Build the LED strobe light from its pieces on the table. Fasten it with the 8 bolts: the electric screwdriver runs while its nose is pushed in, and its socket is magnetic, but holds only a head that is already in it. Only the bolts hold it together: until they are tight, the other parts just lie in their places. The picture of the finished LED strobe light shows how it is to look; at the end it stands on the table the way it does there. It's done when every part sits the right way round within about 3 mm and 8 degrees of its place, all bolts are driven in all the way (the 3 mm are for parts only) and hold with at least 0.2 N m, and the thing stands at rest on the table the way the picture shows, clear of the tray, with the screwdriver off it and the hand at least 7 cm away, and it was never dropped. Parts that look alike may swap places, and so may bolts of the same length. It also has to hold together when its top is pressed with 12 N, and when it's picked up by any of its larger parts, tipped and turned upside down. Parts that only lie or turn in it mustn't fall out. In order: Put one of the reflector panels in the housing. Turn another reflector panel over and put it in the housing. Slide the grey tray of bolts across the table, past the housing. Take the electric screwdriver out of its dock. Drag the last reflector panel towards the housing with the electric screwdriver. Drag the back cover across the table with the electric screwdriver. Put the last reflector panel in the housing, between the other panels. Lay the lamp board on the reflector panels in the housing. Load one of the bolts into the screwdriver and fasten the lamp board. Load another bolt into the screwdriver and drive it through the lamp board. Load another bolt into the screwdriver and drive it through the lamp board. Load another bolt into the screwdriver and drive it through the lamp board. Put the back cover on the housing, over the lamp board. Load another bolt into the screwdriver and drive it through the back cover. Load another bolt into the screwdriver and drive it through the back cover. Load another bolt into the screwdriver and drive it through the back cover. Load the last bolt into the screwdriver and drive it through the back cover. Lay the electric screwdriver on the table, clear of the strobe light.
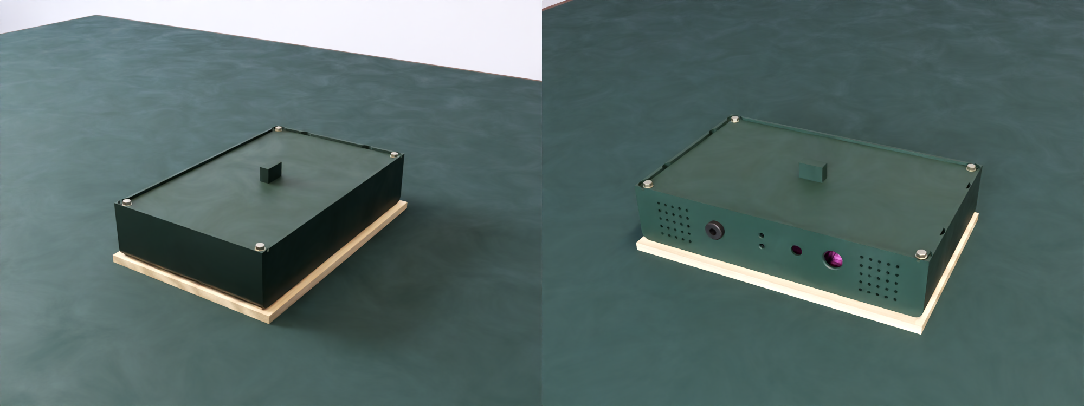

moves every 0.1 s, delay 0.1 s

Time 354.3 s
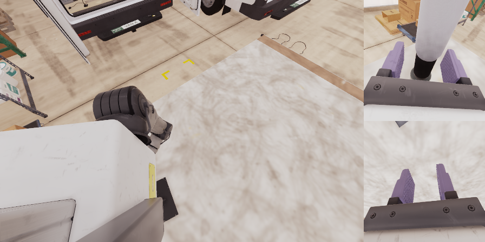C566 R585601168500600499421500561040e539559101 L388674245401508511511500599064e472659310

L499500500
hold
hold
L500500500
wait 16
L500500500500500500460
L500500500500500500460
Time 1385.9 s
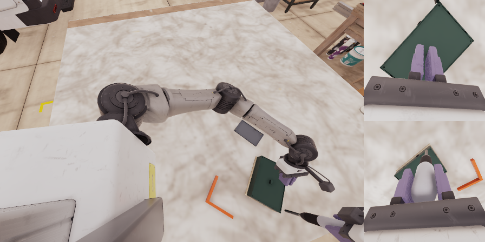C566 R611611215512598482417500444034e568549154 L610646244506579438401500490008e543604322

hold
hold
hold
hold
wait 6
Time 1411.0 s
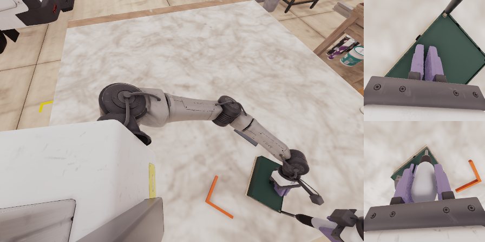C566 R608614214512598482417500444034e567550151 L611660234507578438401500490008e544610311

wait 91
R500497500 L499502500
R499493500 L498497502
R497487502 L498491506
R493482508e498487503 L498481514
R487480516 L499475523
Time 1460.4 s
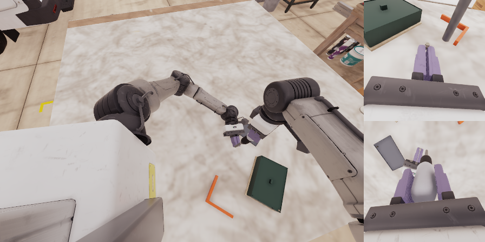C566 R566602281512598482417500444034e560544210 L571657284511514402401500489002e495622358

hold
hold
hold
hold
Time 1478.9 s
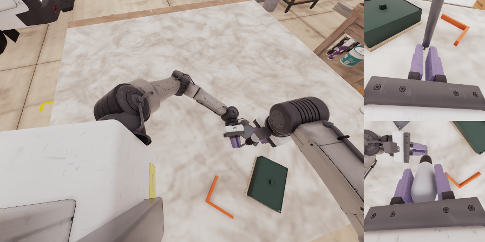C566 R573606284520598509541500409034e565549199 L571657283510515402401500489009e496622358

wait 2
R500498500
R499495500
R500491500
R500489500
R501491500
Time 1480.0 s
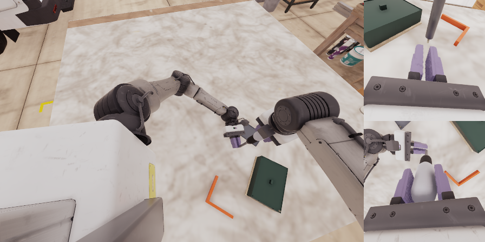C566 R573602284519598509541500409034e565547199 L571657283511515402401500489009e496622358

hold
hold
hold
hold
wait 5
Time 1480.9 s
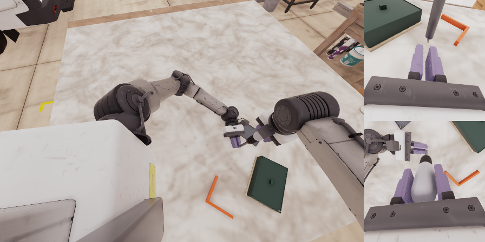C566 R573602284519598509541500409034e565547199 L571657283511515402401500489009e496622358

hold
hold
hold
hold
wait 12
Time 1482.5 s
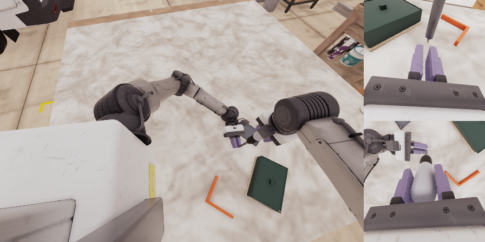C566 R573602284519598509541500409034e565547199 L571657283511515402401500489009e496622358

hold
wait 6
R501499499500501500500
R504500499500504500500
R508500497500510500500
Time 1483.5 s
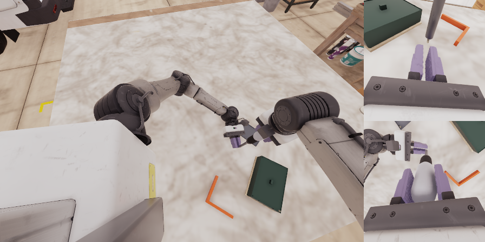C566 R574602283519598509540500408034e565547199 L571657283511515402401500489009e496622358

R514500494500517500500
R518500492500523500500e499496501
R521501491500527500500
R522502490500529499500
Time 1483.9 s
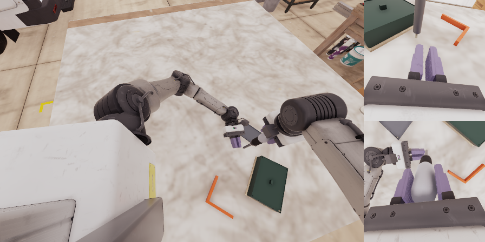C566 R579603281520598504519500402034e565547199 L571657283511515402401500489009e496622358

R522503490500530500500
R522502490500530500500e499501504
R522502489500530500500
R523501488500530499500 L503499500
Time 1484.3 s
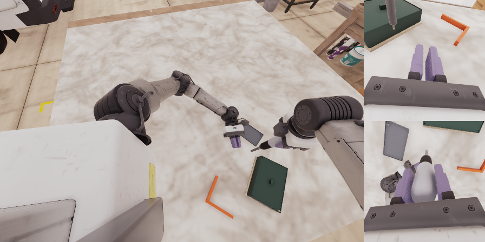C566 R588604276520598495475500403034e565548200 L571657283511515402401500489009e496622358

R523502488500529500500 L508499498
R522502489500529500500e499504506 L515498495501500500500
R521503489500529500500 L524497492502500500500
R517506492500524500500 L533495490503500500500
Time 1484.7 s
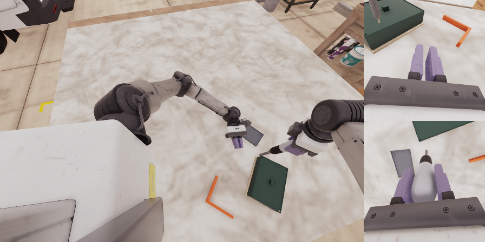C566 R597605271517598486435500424034e565549201 L574657282510515402401500489009e498622357

R512514495499516500500 L540493488504500501500
R506515499500508500500 L542493487504500501500
R503509500 L543493488504500500500
R501503500 L542493488504500500500
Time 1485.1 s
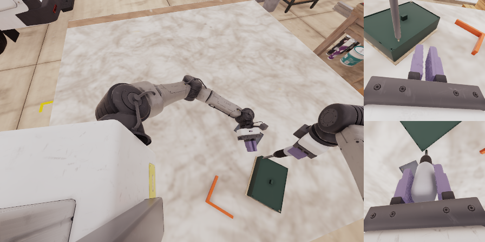C566 R602610269512598482418500443034e565554204 L590654277510520402401499490009e512621348

L541493487504500500500
L537494488504499500500
L529495490503499500500
L519496492502500500500
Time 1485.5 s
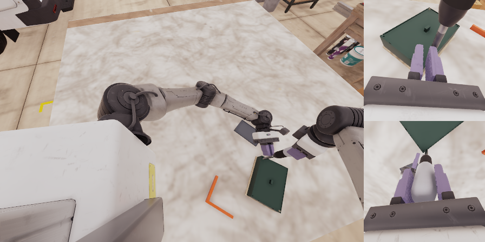C566 R602611269513598482418500443034e565555204 L608651272510526404401500490009e529617334

L510498496
L505499499
hold
hold
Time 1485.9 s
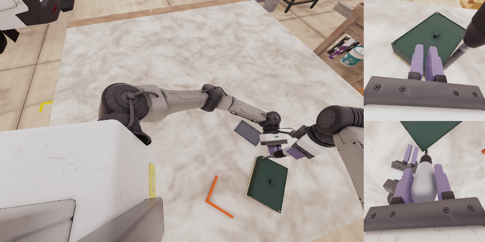C566 R602611269512598482418500443034e565555204 L612650270510527404401500490009e531616331

hold
hold
hold
hold
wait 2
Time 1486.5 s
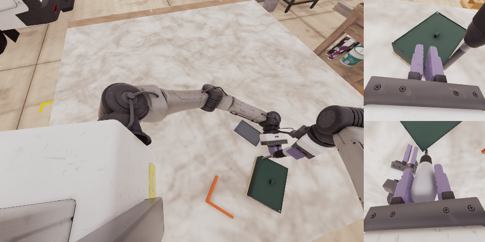C566 R602611269512598482418500443034e565555204 L612650270510527404401500490009e531616331

hold
hold
hold
hold
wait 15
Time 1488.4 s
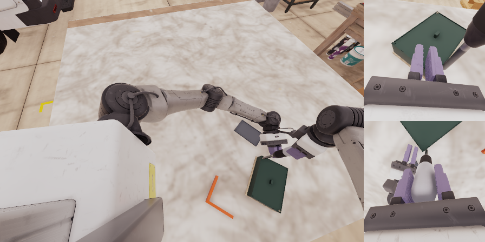C566 R602611269512598482418500443034e565555204 L612650270510527404401500490009e531616331

hold
hold
hold
hold
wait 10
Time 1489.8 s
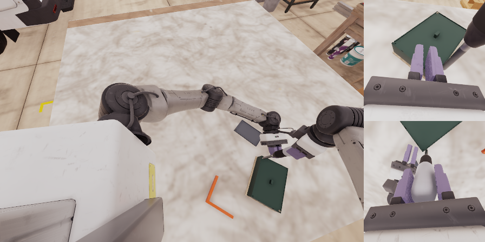C566 R602611269512598482418500443034e565555204 L612650270510527404401500490009e531616331

hold
hold
hold
hold
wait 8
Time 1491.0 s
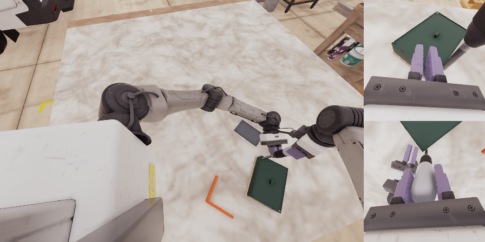C566 R602611269512598482418500443034e565555204 L612650270510527404401500490009e531616331

hold
hold
hold
hold
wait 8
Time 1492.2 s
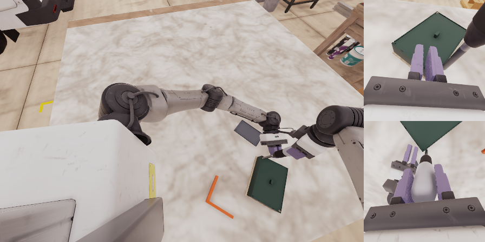C566 R602611269512598482418500443034e565555204 L612650270510527404401500490009e531616331

hold
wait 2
R501499500
R505501502 L501501498
R508503503 L502502495
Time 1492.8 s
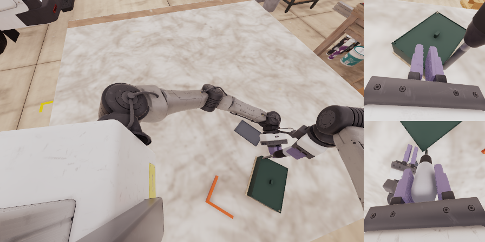C566 R603611269512598482418500443034e565555204 L612650270510527404401500490009e532616331

R507504503 L502506492
R505505502 L502510490
R503505502 L501513492
R502503501 L500514496
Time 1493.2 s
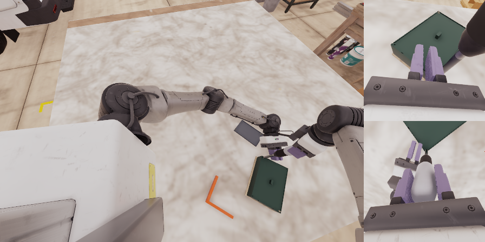C566 R605613270512598482418500443034e564557206 L613652267510527404401500490009e533617328

R500502501 L500510499
R500502500 L501505500
R500502500e499498501
R500503500 Le501497501
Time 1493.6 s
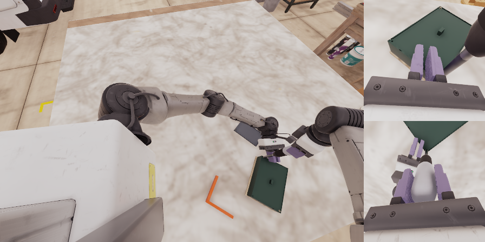C566 R606615270512598482418500443034e564558207 L613657266510527404401500490009e533619325

R500503500
hold
hold
hold
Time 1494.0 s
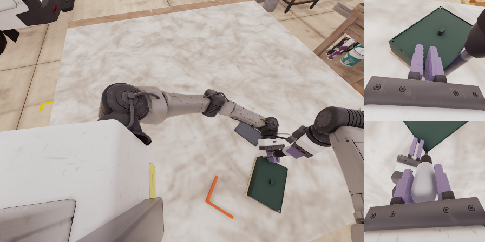C566 R606615270512598482418500443034e564557207 L613657266510527404401500490009e533618325

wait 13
R500499500
R500497500
R500499500
R501500500 L500500500
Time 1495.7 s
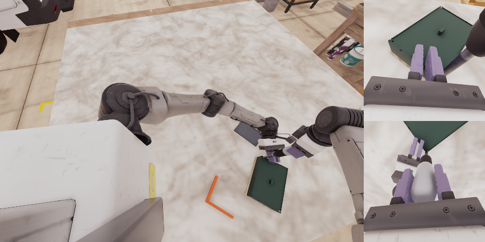C566 R606615270512598482418500443034e564557207 L613657266510527404401500490009e533618326

hold
hold
hold
hold
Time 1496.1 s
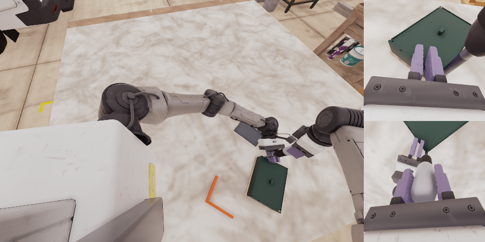C566 R606615270512598482418500443034e564557207 L613657266510527404401500490009e533618325

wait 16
R499501501
hold
R499500502
R499500501
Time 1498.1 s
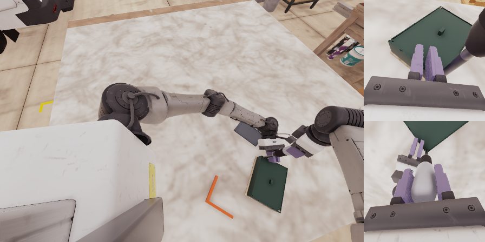C566 R606615270513598482418500443034e564557208 L613657266510527404401500490009e533618325

hold
hold
R500499500
hold
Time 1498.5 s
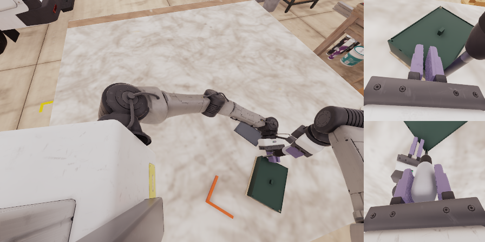C566 R605615271512598482418500443034e564557207 L613657266510527404401500490009e533618326

hold
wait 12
R501499500
R501500500
R500502500
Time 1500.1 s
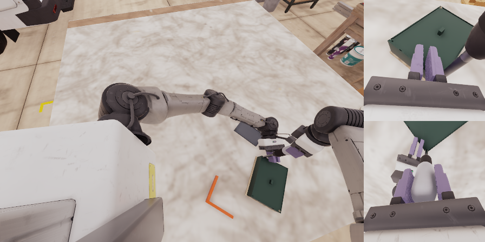C566 R605615271512598482418500443034e564557207 L613657266510527404401500490009e533618325

R500502500
hold
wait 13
R500500500
R500502500
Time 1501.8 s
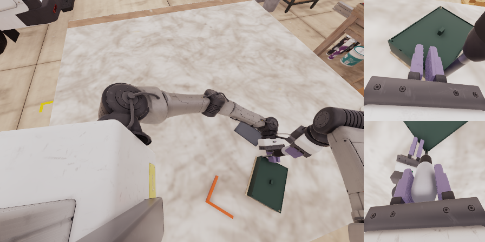C566 R605616271512598482418500443034e564558207 L613657266510527404401500490009e533618325

R500504500
R500505500
R500505500
R500505500
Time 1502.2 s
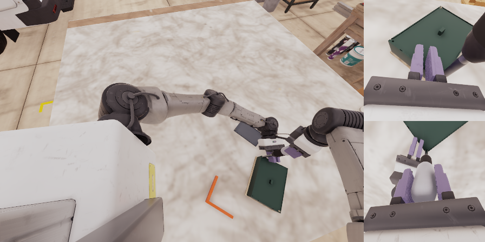C566 R605617271512598482418500443034e564559208 L613657266510527404401500490009e533618325

hold
hold
R500504499500500499500
hold
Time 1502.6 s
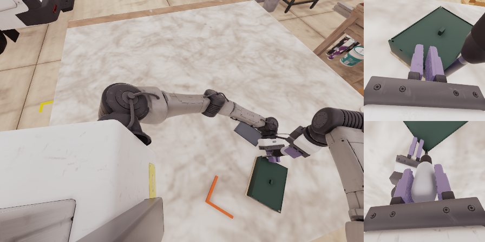C566 R605617271512598482418500443034e564559208 L613657266510527404401500490009e533618325

R500504500
R500505500
hold
hold
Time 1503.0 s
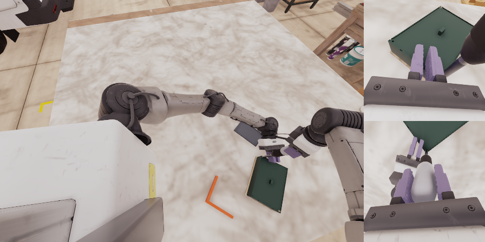C566 R605617271512598482418500443034e564559208 L613657266510527404401500490009e533618325

R501504499
L500501500
R500505499
L500501500
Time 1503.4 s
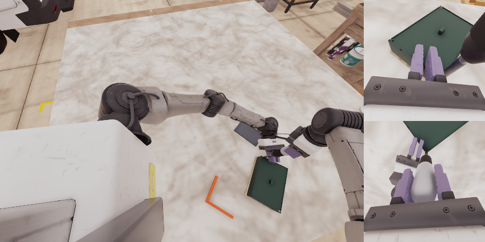C566 R605617271512598482418500443034e564559208 L613657266510527404401500490009e533618325

L500502500
R500505499
L500502499
hold
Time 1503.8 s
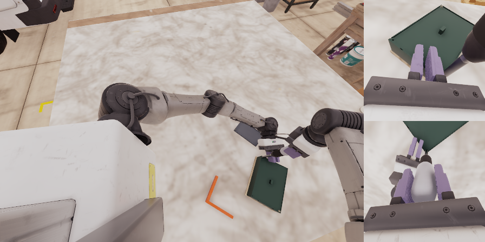C565 R605618271512598482418500443034e564559207 L614658266510527404401500490009e534618325

L499502500
hold
L499502500
R500505499 L499503499
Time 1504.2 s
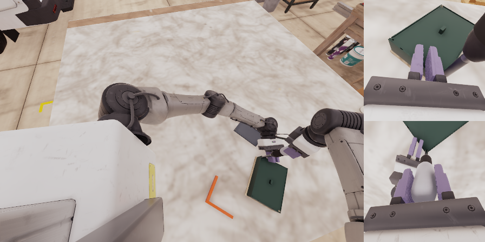C565 R605618271512598482418500443034e564559207 L613658266510527404401500490009e533619324

hold
R500505500 L499504500
hold
R500505499 L498505500
